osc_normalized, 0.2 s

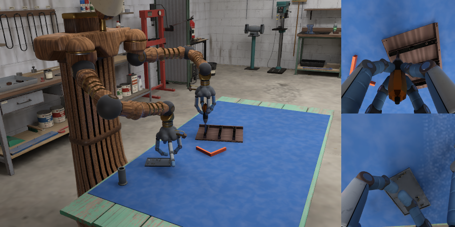R 507 -81 52, 0 0 -100, -77 -64 0, 5, tips 0 -12 163, 144 0 160, 0 13 163, -146 0 158. L 540 346 184, 2 -1 -100, -71 71 -3, 24, tips 0 21 179, 22 0 178, 0 -24 179, -21 0 178. Base. Camera 1338 -1448 866, -48 81 -33, 87 50 -3

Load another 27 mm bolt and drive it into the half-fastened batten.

[0.000, 0.000, 0.000, 0.000, 0.000, 0.000, 0.95, 0.000, 0.000, 0.000, 0.000, 0.000, 0.000, 0.000, 0.000, 0.000, 0.000, 0.000, 0.000, 0.002, 0.000, -0.006, 0.000, 0.000, 0.000, 0.90, 0.000, 0.000, 0.000, 0.000, 0.000, 0.000, 0.000, 0.000, 0.000, 0.000, 0.000, 0.000, 0.000, 0.000, 0.000]
